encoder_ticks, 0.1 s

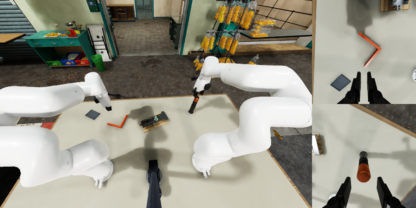R joints -5 -8 -2 123 -2 65 -28, 484 -384 241, -1 -2 -100, 38 -92 1, 55. L joints -23 -18 25 139 9 58 -78, 433 310 199, 0 0 -100, -96 -28 0, 13. Camera -83 -6 805, 65 -5 -76, -8 -100 0
1996,1957,2025,3452,2029,2788,1724,55,1786,1840,2328,3627,2147,2712,1163,13

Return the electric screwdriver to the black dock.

1996,1957,2025,3445,2029,2798,1724,56,1786,1840,2328,3627,2147,2712,1163,13
